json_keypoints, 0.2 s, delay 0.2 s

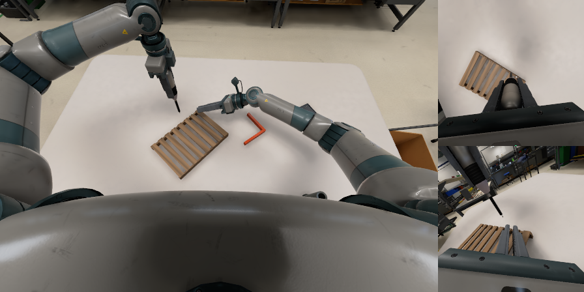R 591 101 90, 4 92 -38, 82 -25 -51, 9. L 574 200 226, 0 1 -100, 100 -4 0, 36. Base. Camera 117 2 707, 42 1 -91, 2 -100 0
{"right": {"points": [586.6, -10.1, 136.1, 579.1, 104.4, 97.9, 603.3, 97.2, 82.8]}, "left": {"points": [573.6, 199.0, 346.2, 602.0, 199.1, 226.3, 545.6, 201.2, 226.2]}, "base": [0.0, 0.0, 0.000]}

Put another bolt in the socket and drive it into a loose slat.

{"right": {"points": [597.3, -111.7, 153.4, 592.7, -7.5, 92.3, 607.7, -23.1, 71.9]}, "left": {"points": [574.7, 182.4, 310.0, 585.3, 182.7, 190.0, 564.9, 183.5, 190.0]}}
